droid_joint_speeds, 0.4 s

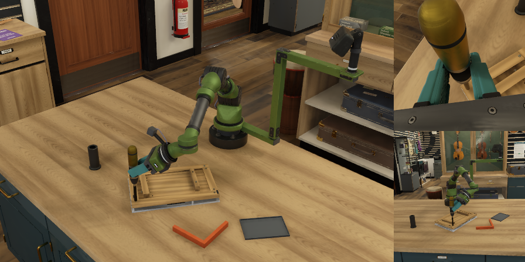R joints -28 49 -1 66 -84 86 -97, 581 102 174, 45 -69 -56, -84 -54 0, 31. Camera 1329 1145 1051, -61 -61 -50, -71 70 0

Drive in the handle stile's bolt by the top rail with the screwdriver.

[0.00, 0.00, 0.01, 0.01, -0.01, 0.00, 0.01, 1.00]
